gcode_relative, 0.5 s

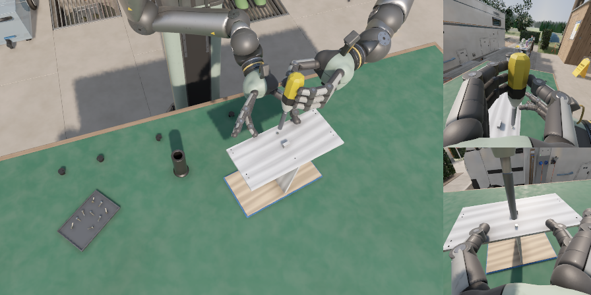R 497 51 974, 95 1 -31, 1 -100 -1, 99, tips 0 -59 145, 23 102 129, 0 58 147, -23 102 129. L 516 61 1128, 26 -97 0, -97 -26 1, 27, tips 0 24 144, 23 -21 147, 0 -21 146, -23 -21 146. Base. Camera 863 -233 1634, -46 18 -87, 33 94 2

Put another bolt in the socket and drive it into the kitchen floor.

T1 G91 G1 X-39.0 Y-50.1 Z2.1 A-2.4 B0.2 C6.1 S68.7
T1 M100 (thumb) 0.0 8.8 0.0
T1 M100 (middle) 0.0 -16.8 -7.0
T2 G91 G1 X-7.1 Y-27.2 Z-2.6 A0.3 B2.0 C0.0 S11.9
